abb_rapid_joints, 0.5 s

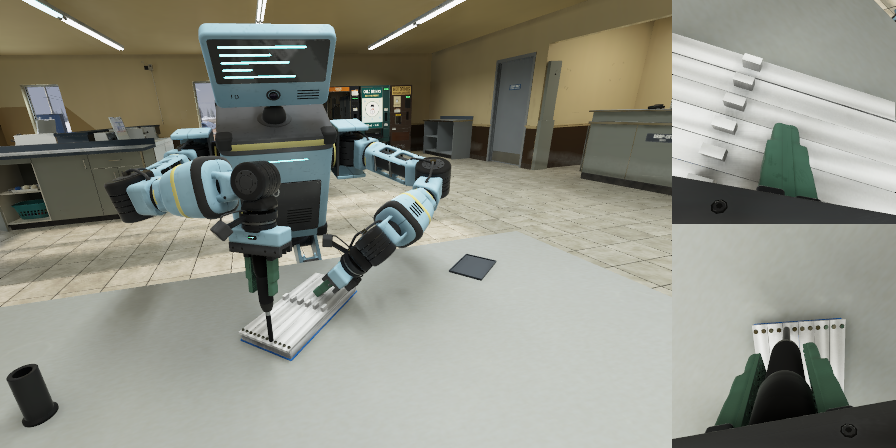R joints 113 19 -78 81 -104 99 96, 584 -91 156, 9 -6 -99, -58 -81 -1, 34. L joints 108 31 -103 89 -50 62 -90, 440 45 41, -44 -57 -69, -78 63 -2, 0. Torso joints 379. Base. Camera 1173 -84 474, -92 23 -32, 25 97 -4
T_ROB_R: MoveAbsJ [112.7,18.7,-78.1,81.0,-104.0,99.0,96.0], vmax, fine, tool0;
T_ROB_R: g_MoveTo 34.0;
T_ROB_L: MoveAbsJ [108.2,31.3,-102.9,88.7,-49.8,61.6,-90.3], vmax, fine, tool0;
T_ROB_L: g_MoveTo 0.0;
Set_torso [379.0];
Set_base [0.0,0.0,0.0];

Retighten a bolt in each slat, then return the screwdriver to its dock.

T_ROB_R: MoveAbsJ [112.4,18.6,-78.4,80.7,-104.2,98.8,95.8], vmax, fine, tool0;
T_ROB_R: g_MoveTo 0.2;
T_ROB_L: MoveAbsJ [108.2,31.2,-103.1,88.6,-49.9,61.5,-90.3], vmax, fine, tool0;
